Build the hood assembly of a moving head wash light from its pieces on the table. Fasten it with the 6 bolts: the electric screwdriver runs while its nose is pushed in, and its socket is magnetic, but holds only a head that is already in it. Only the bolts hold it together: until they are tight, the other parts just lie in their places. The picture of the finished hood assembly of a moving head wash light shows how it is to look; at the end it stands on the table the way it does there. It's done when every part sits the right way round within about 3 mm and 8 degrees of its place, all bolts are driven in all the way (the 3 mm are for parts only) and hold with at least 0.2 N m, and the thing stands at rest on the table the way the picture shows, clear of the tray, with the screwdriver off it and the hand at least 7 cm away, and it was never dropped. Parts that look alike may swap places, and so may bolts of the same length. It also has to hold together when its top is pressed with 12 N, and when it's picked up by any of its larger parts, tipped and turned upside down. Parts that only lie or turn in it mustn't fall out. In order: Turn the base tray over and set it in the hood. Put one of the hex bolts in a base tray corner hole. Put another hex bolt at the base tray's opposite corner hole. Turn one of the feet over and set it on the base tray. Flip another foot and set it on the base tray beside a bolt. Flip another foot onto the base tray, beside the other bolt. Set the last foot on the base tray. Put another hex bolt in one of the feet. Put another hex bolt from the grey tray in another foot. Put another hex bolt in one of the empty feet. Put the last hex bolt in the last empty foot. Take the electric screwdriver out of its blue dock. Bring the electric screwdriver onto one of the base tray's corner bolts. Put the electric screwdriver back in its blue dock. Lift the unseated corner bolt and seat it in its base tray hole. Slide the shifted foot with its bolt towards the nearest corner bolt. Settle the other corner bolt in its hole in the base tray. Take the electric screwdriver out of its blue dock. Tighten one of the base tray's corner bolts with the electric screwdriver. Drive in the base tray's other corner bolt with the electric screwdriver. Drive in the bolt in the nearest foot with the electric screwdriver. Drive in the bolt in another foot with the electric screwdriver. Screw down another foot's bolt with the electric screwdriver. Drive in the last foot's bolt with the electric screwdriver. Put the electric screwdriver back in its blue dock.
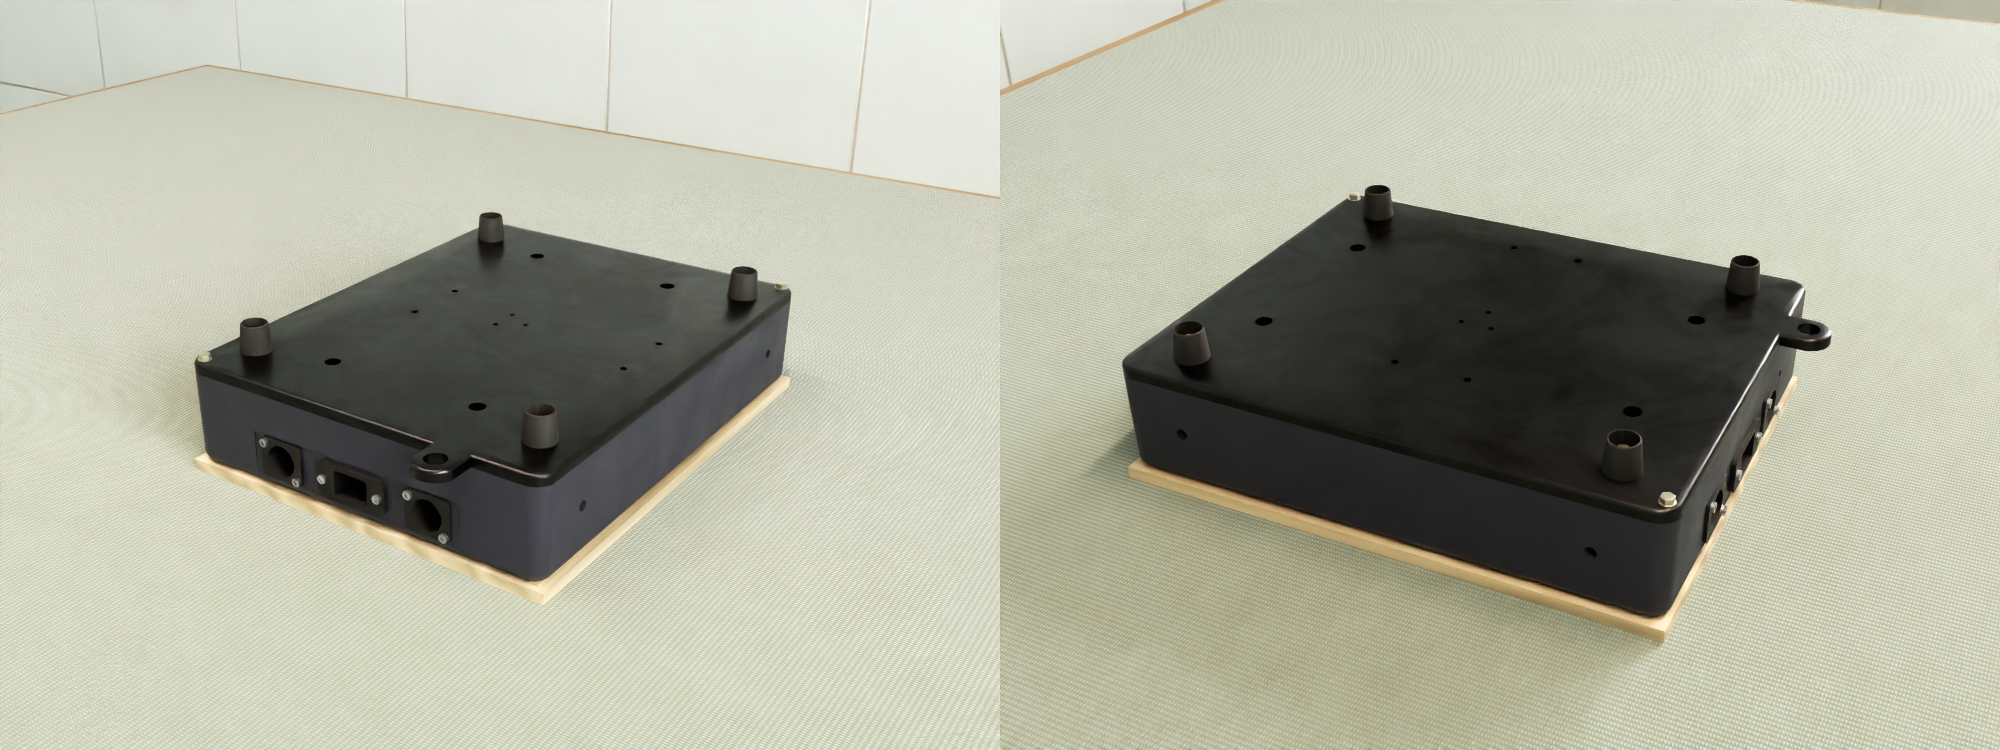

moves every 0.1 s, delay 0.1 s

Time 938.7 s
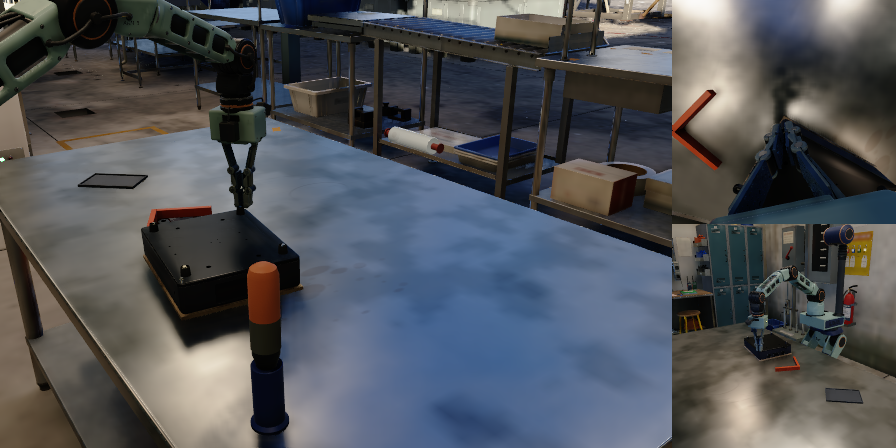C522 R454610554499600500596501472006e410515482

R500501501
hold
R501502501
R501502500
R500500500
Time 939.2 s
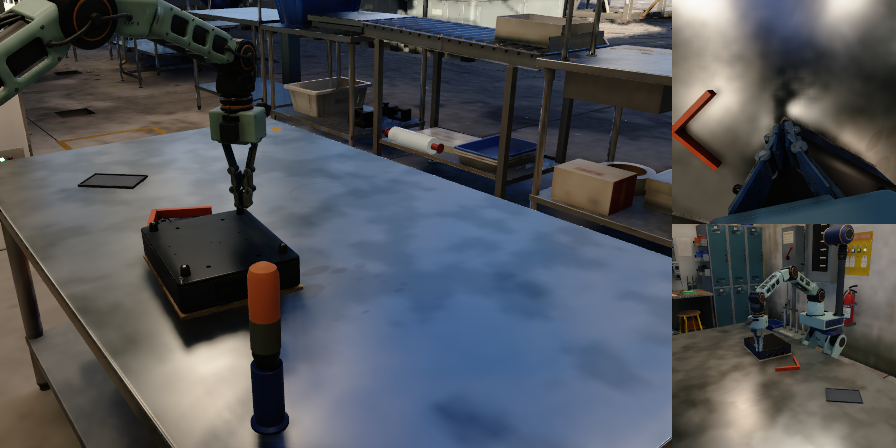C522 R454610554499600500596501472006e410515483

hold
hold
hold
hold
hold
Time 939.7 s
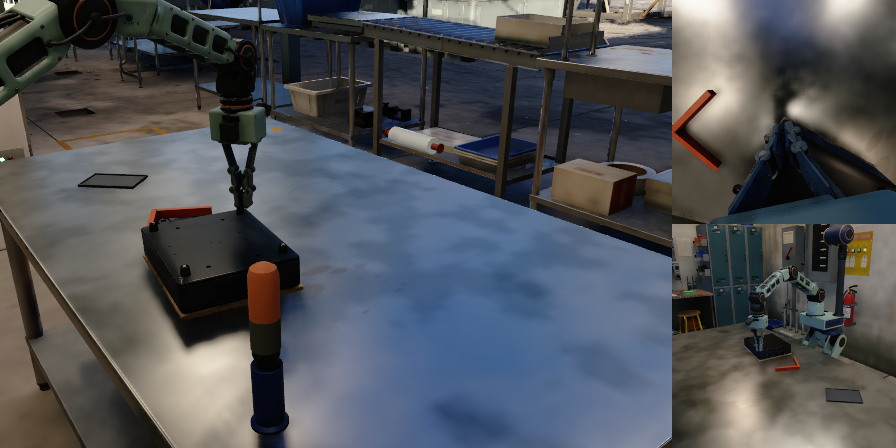C522 R454610554499600500596501472006e410515482

hold
hold
R501500500
hold
hold
hold
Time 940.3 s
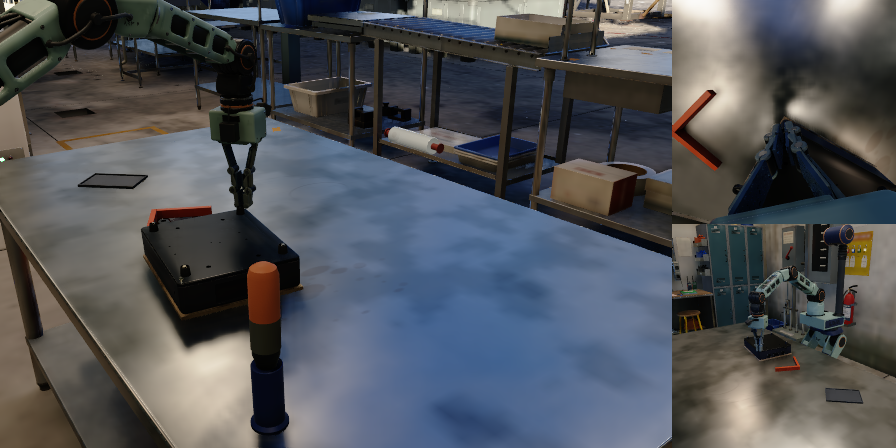C522 R454610554499600500596501472006e410515482

hold
hold
hold
hold
hold
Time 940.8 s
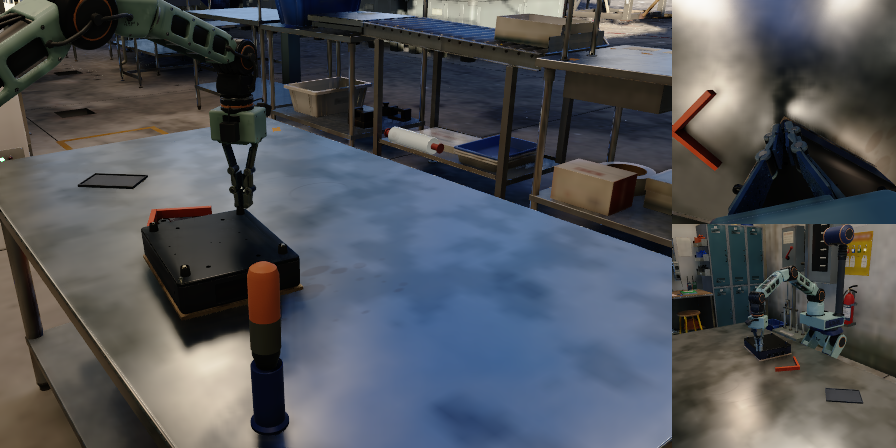C522 R454610554499600500596501472006e410515483

hold
hold
hold
hold
hold
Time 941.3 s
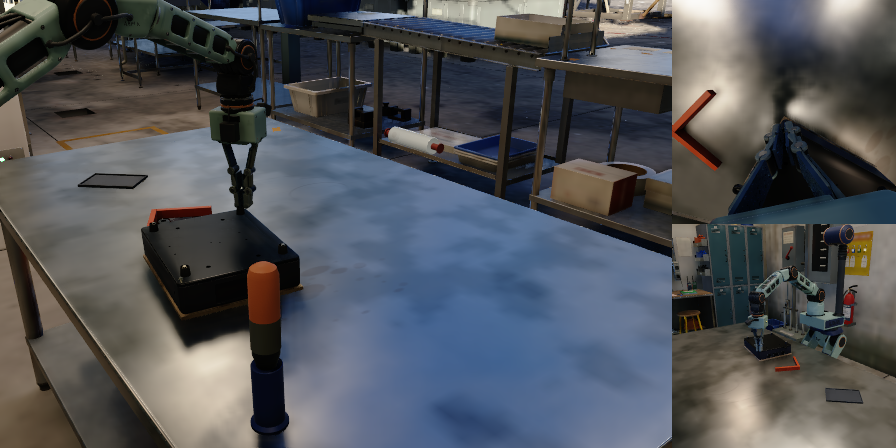C522 R454610554499600500596501472006e410515483

hold
hold
hold
hold
hold
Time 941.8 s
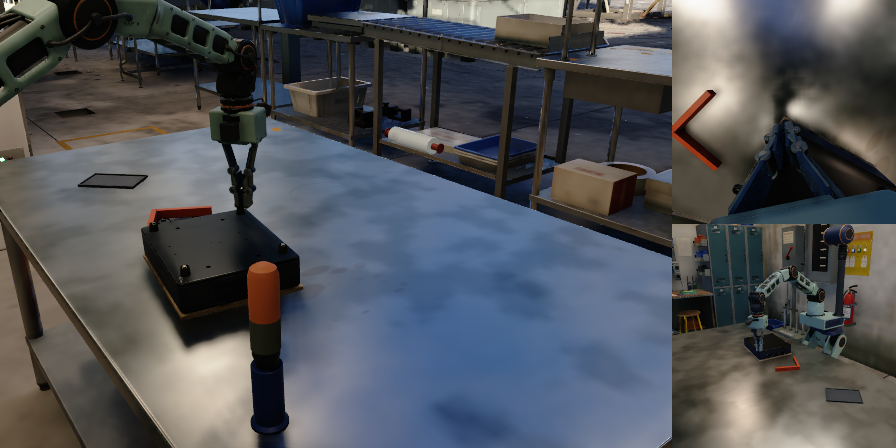C522 R454610554499600500596501472006e410515482

hold
hold
hold
hold
hold
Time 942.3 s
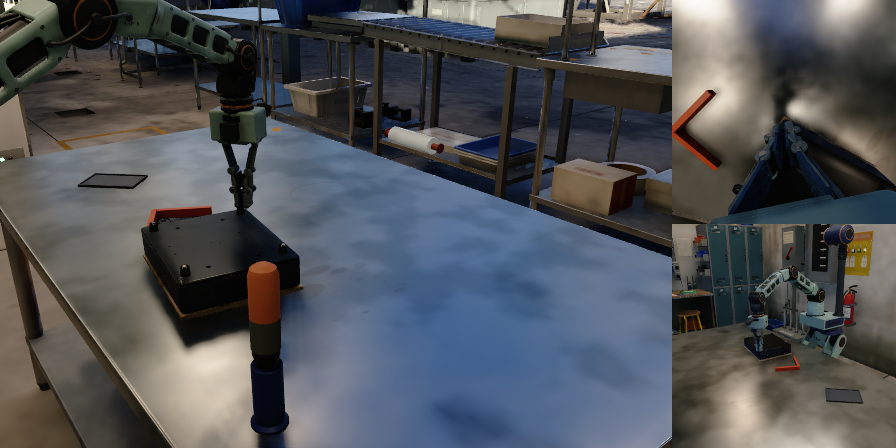C522 R454610554499600500596501472006e410515482

hold
hold
hold
hold
hold
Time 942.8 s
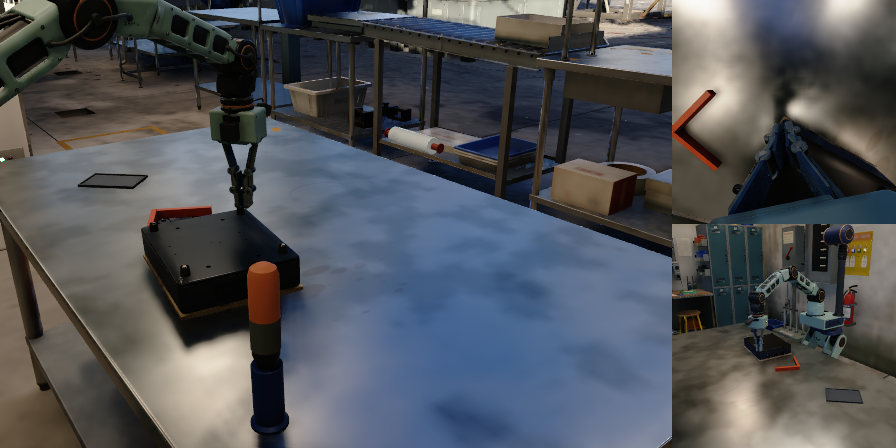C522 R454610554499600500596501472006e410515483

hold
hold
hold
hold
hold
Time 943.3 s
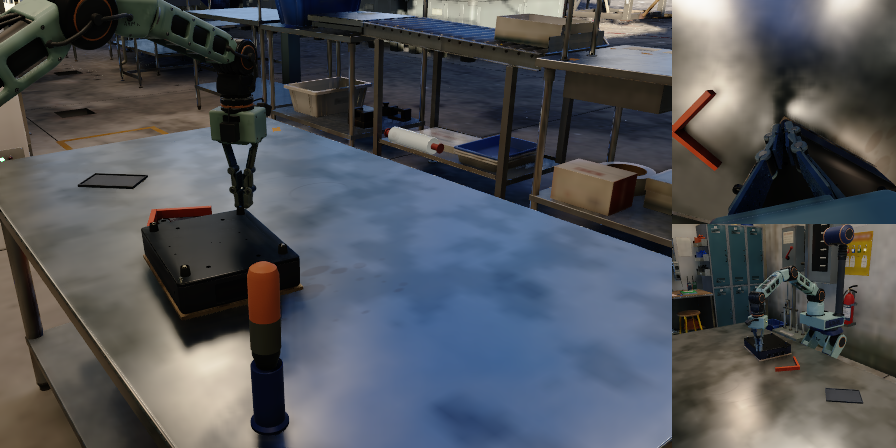C522 R454610554499600500596501472006e410515483

hold
hold
hold
hold
hold
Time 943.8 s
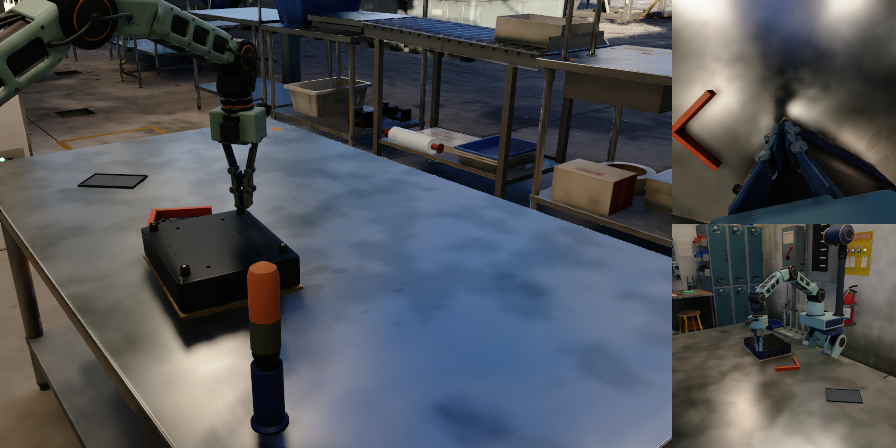C522 R454610554499600500596501472006e410515482

hold
hold
hold
hold
hold
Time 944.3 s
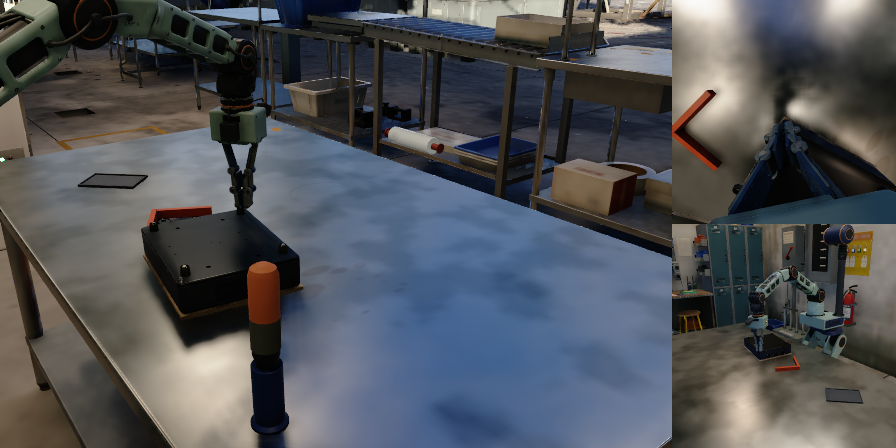C522 R454610554499600500596501472006e410515483

hold
hold
hold
hold
hold
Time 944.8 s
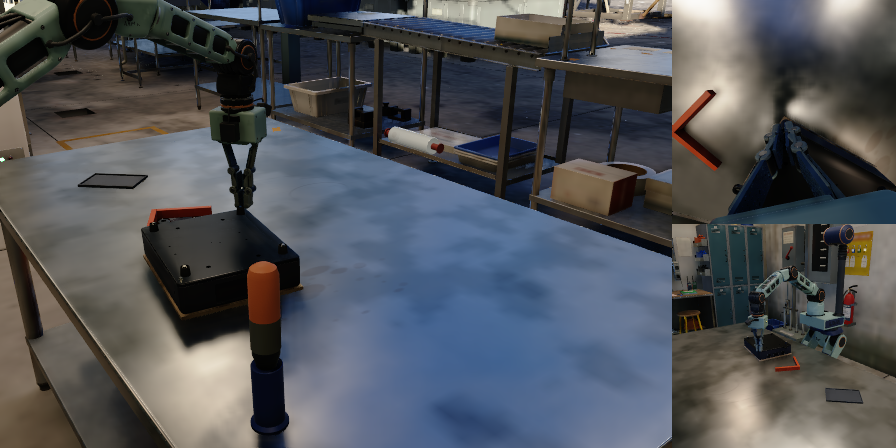C522 R454610554499600500596501472006e410515482

hold
hold
hold
hold
hold
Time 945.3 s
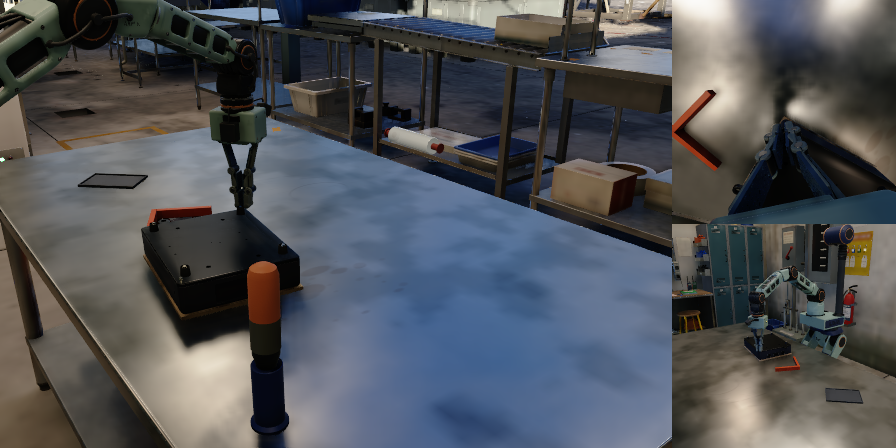C522 R454610554499600500596501472006e410515483

hold
hold
hold
hold
hold
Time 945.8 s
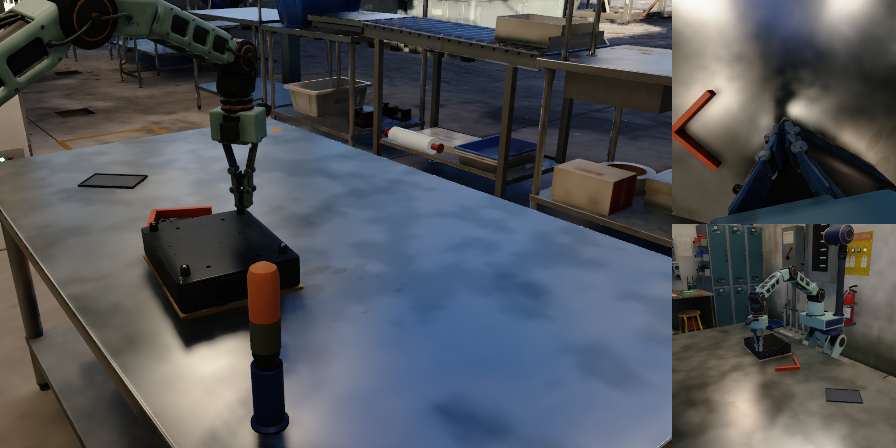C522 R454610554499600500596501472006e410515482

hold
hold
hold
hold
hold
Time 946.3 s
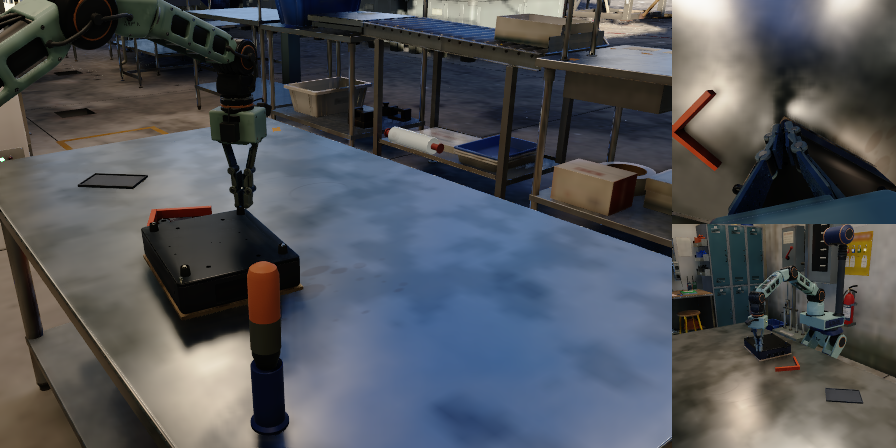C522 R454610554499600500596501472006e410515483

hold
hold
hold
hold
hold
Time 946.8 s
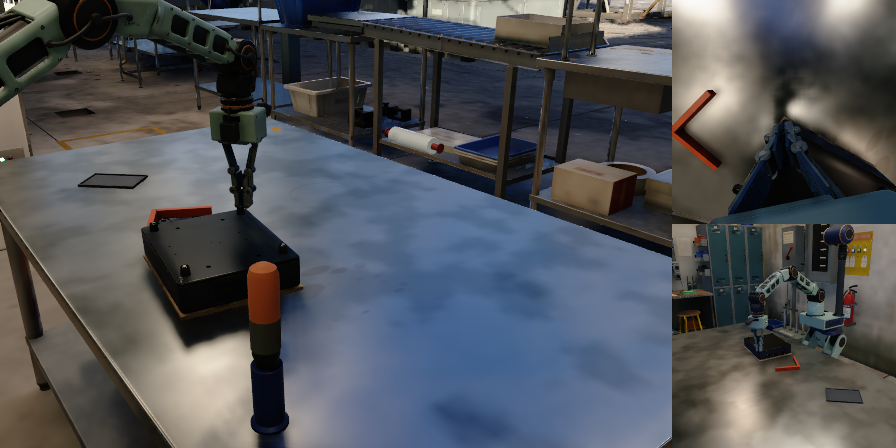C522 R454610554499600500596501472006e410515483

hold
hold
hold
hold
hold
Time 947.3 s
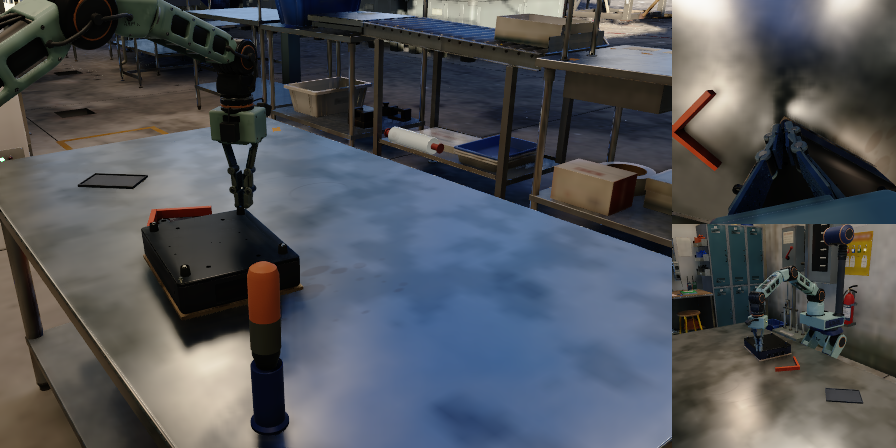C522 R454610554499600500596501472006e410515483

hold
R500500500500500500505
hold
hold
hold
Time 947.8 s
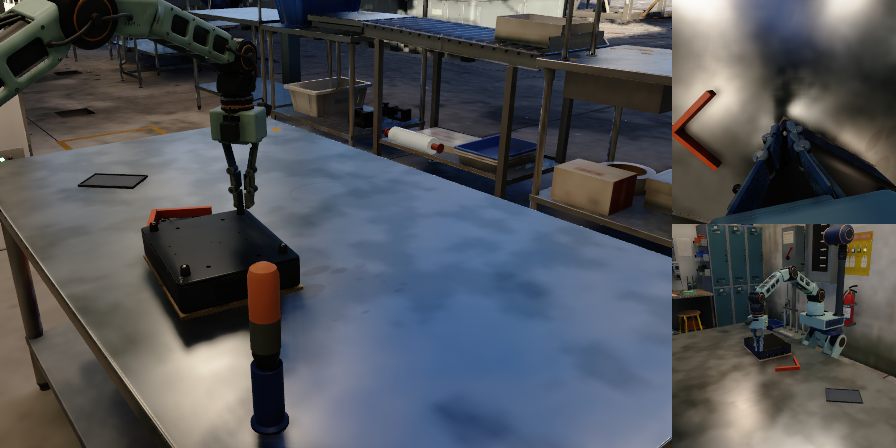C522 R454610554499600500596501472010e410515483

hold
hold
hold
R500500500500500500505
R500499500
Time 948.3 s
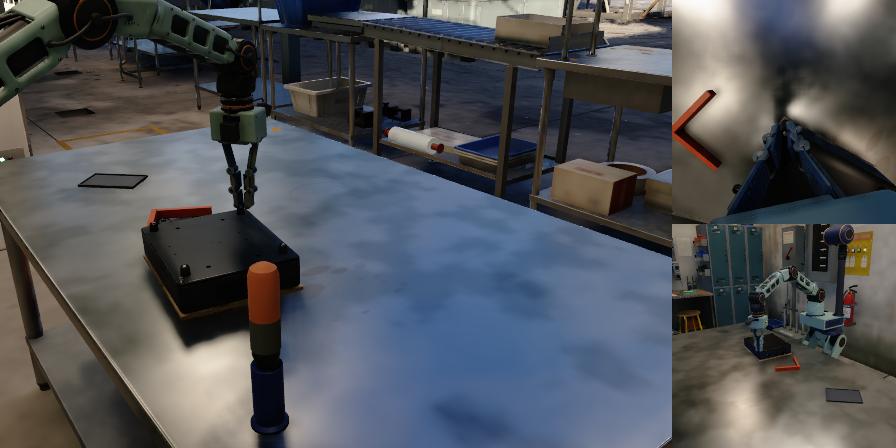C522 R454610554499600500596501472011e410515483

R500497500500500500497
R500494499500500500511
R500492498
R499490497
R499489497
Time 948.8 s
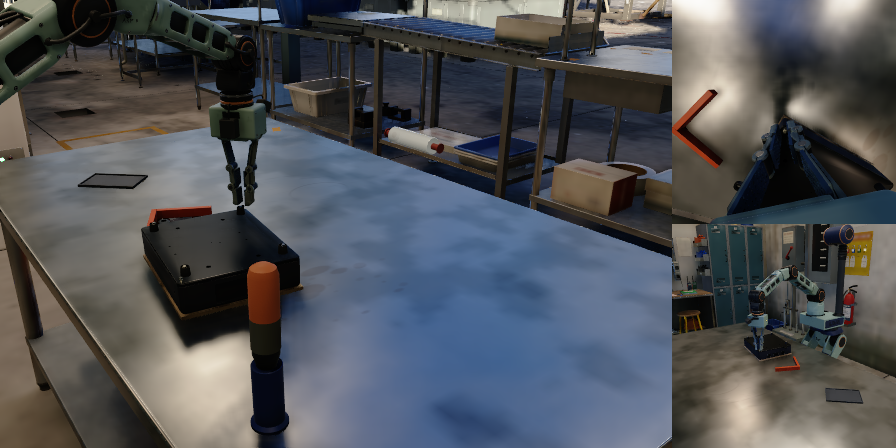C522 R454608554499600501596501472013e409514482

R499490497
R499493497
R499494498
hold
hold
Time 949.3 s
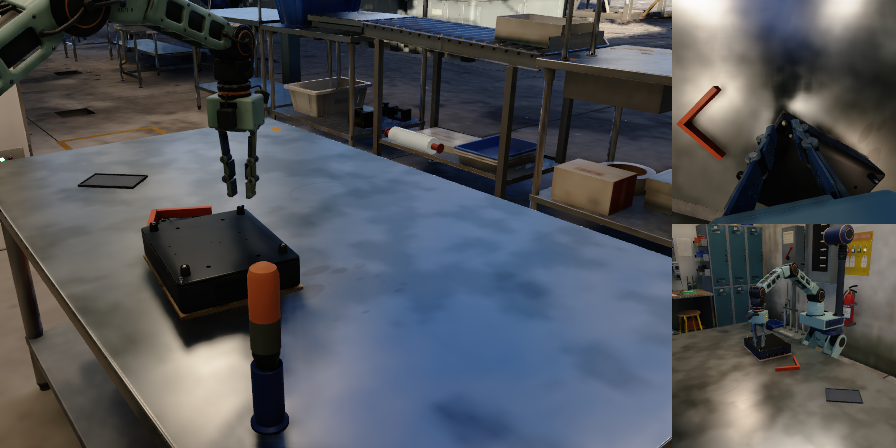C522 R453603552499600501596501472028e409510480

hold
hold
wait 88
R500498500
R500495499
R500493500
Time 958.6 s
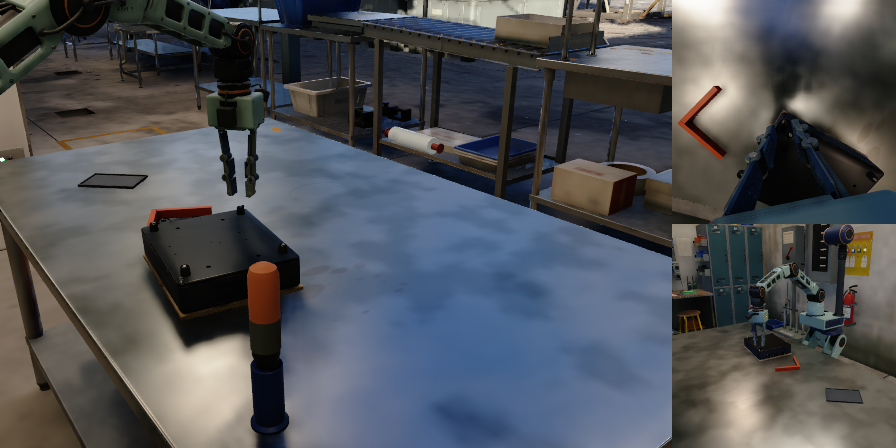C522 R453602552499600500596501472028e408510480

R500493500
R499492500
R499492500
R500494500
hold
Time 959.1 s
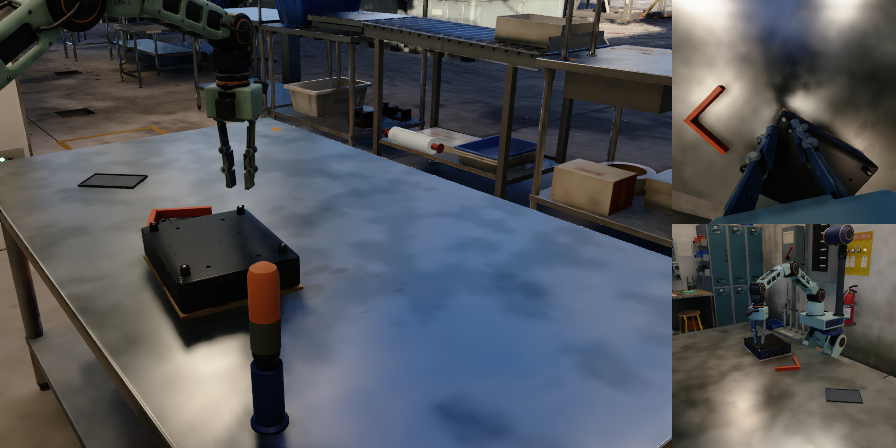C522 R453598552499600501596501472028e408509479

R500500500
hold
R500500500
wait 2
B500502500
B500507500
B500514500
B500521500
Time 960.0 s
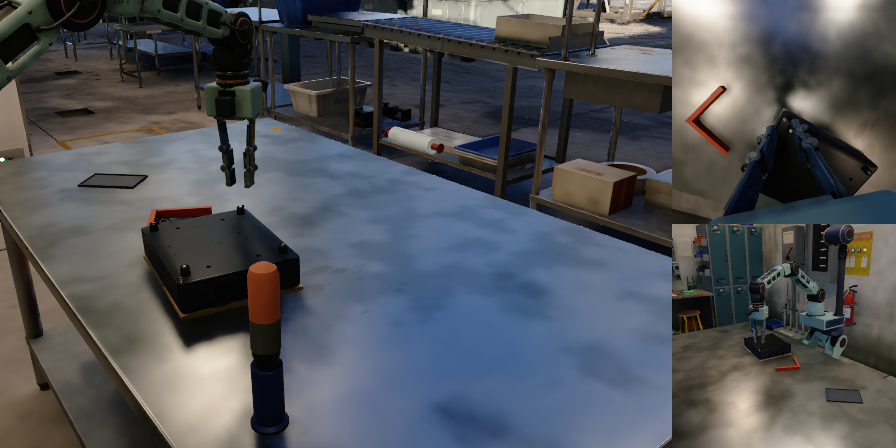C522 R453598553499600501596501472028e407509480

B499526500
B499530500
B499533500
B500533500
B500531500
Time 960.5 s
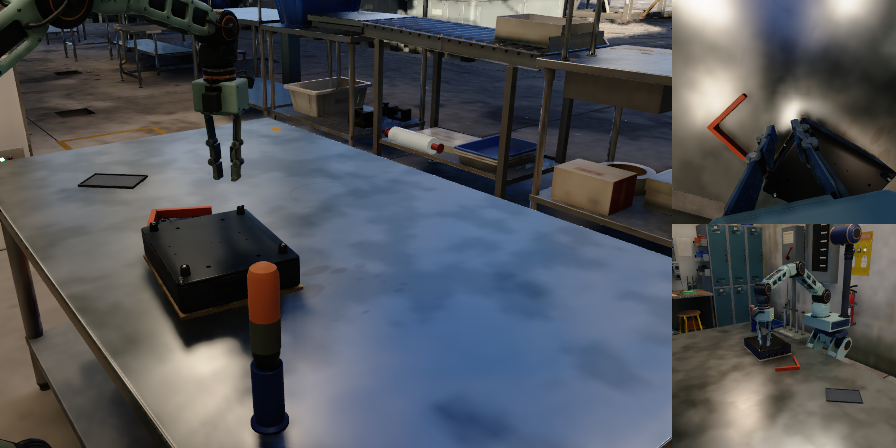C522 R444598564499600501596501472028e398509492

B500528500
B499523500
B499516500
B500509500
hold
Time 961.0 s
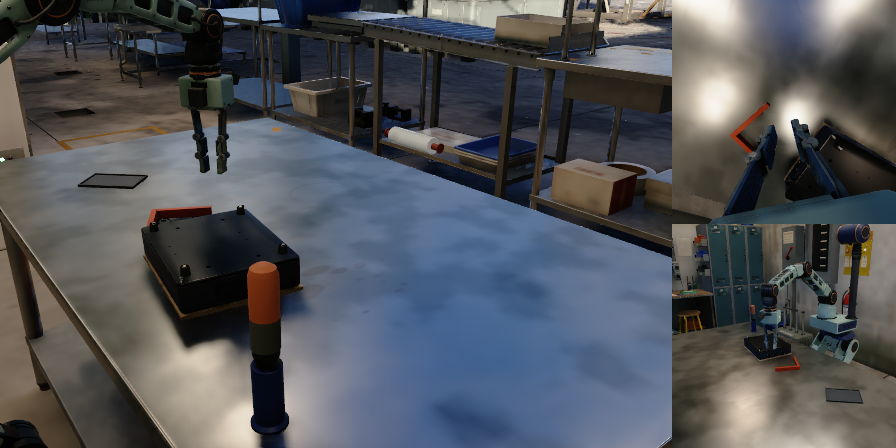C522 R435598576499600500596501472028e390509503

hold
hold
hold
hold
hold
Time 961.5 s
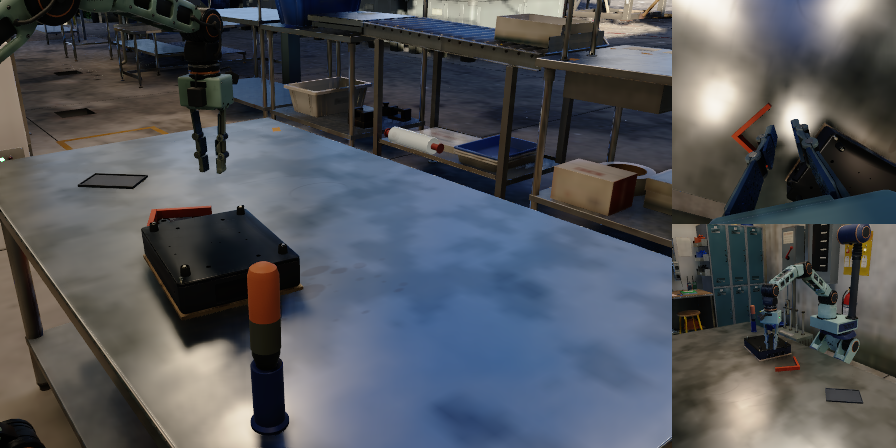C522 R435598576499600500596501472028e390509504

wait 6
R500500500500500500532
R501499496
R502497490500499500500
R505493481500497500500
R507490472500496500500
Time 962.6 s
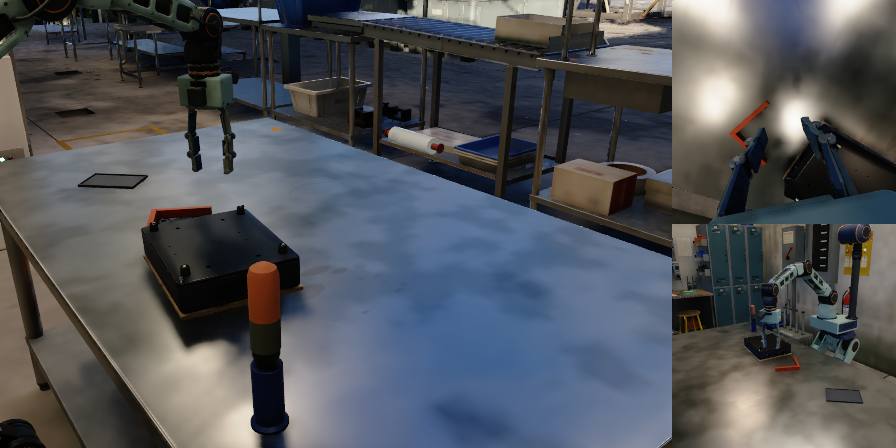C522 R436597573499600500596501473059e390507502

R511488462500496500500
R513487456500495500500
R513488454500495500500
R513489452500495501500
R512489451499494501500
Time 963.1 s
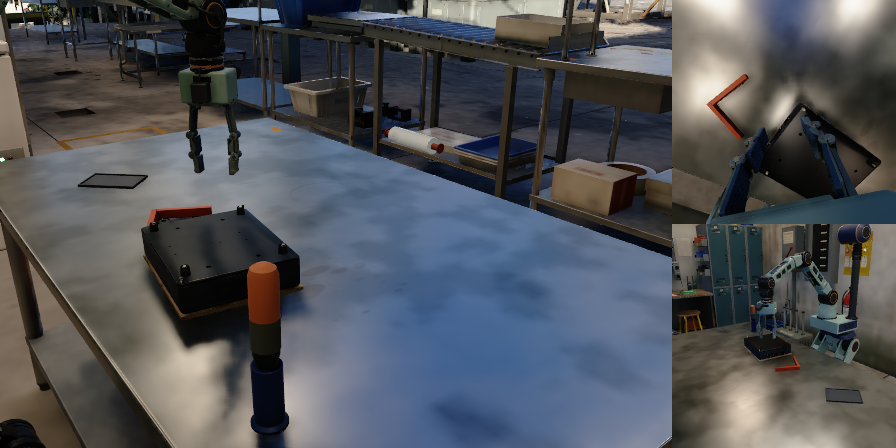C522 R442591551500600501598501482060e389494488

R513489451499494500500
R513489450499495500500
R513490451499495500500
R514490452499494500500
R514489452500494501500
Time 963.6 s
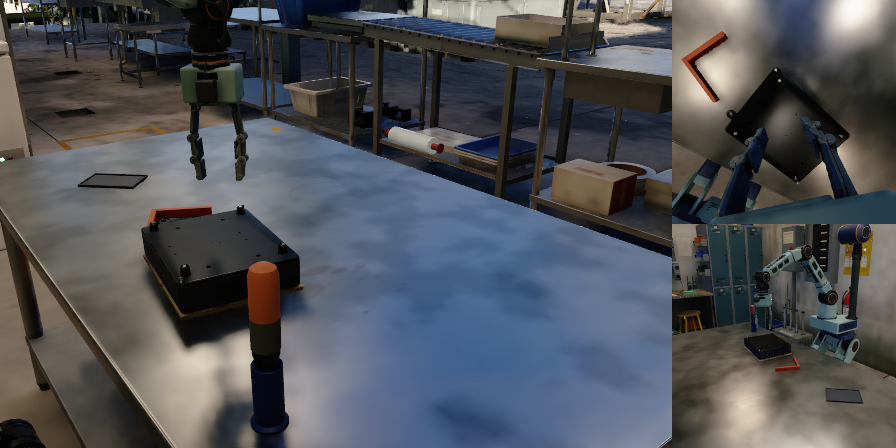C522 R449585524499600501600501493060e387485471

R513489453500495501500
R513489453499495500500
R512490453499495500500
R511491452499494500500
R512491452499494500500
